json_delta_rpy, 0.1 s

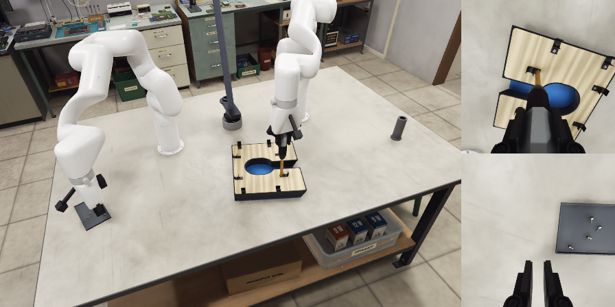R 441 -635 110, 0 0 -100, -93 -37 0, 12. L 466 48 226, -1 0 -100, 0 -100 0, 29. Camera 1276 -384 923, -74 21 -64, 32 95 -6

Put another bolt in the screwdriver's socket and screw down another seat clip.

{"right": {"position": {"x": -4.7, "y": -7.0, "z": -2.8}, "rotation": {"roll": 0.2, "pitch": 0.4, "yaw": -8.2}}, "left": {"grip": 0.01}}
